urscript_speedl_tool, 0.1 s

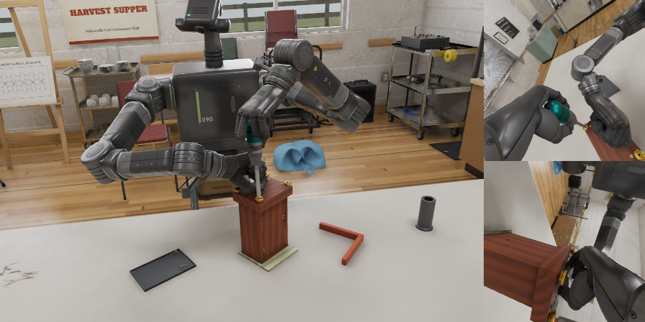R 42 457 871, 83 50 -26, 29 1 96, 0, tips 17 39 105, 19 56 107, 7 44 67, -10 41 60, -22 40 54. L 14 317 824, -2 100 -5, 79 5 62, 26, tips 15 -27 124, 24 -68 125, 6 -69 125, -10 -43 56, -22 -42 51. Base. Camera 654, -2 40 92, 100 5 0

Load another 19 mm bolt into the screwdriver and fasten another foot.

speedl(in_tool([0.000, 0.000, 0.000, 0.00, 0.00, 0.00]), a=5) # right
rq_move(255) # right
set_thumb([0.000, 0.000, 0.000]) # right
set_index([0.000, 0.000, 0.000]) # right
set_middle([0.000, 0.000, 0.000]) # right
set_ring([0.000, 0.000, 0.000]) # right
set_little([0.000, 0.000, 0.000]) # right
speedl(in_tool([-0.026, -0.008, -0.001, -0.03, 0.19, -0.01]), a=5) # left
rq_move(225) # left
set_thumb([0.000, 0.000, 0.000]) # left
set_index([0.000, 0.000, 0.000]) # left
set_middle([0.000, 0.000, 0.000]) # left
set_ring([0.000, 0.000, 0.000]) # left
set_little([0.000, 0.000, 0.000]) # left
set_base([0.000, 0.000, 0.00])
